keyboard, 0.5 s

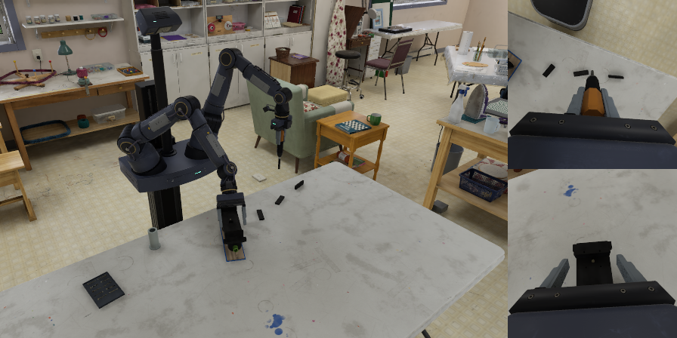R -76 952 1220, 13 71 -69, -98 0 -19, 86. L 137 779 1642, 0 100 1, 63 0 77, 28. Base. Camera 1081, 1 50 87, 100 -1 0

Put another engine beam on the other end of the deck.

R> a2 r3 w2 e1 l1 L> x28
